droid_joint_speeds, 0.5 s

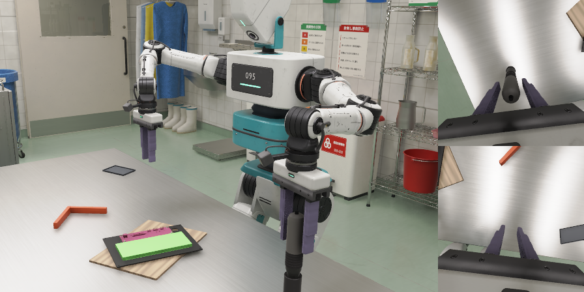R joints 113 56 -123 118 95 -72 57, 397 -258 899, 0 0 -100, 0 -100 0, 35. L joints 79 58 -66 51 76 -98 -17, 518 561 935, -1 0 -100, -14 -99 1, 62. Torso joints 362. Base. Camera 1233 1171 1400, -61 -75 -27, -78 63 1

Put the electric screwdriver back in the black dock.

[0.00, 0.00, 0.00, 0.00, 0.00, 0.00, 0.00, 0.73, 0.40, -0.12, 0.05, -0.18, -0.16, -0.38, -0.09, 0.52, 0.000, 0.000, 0.000, 0.000]
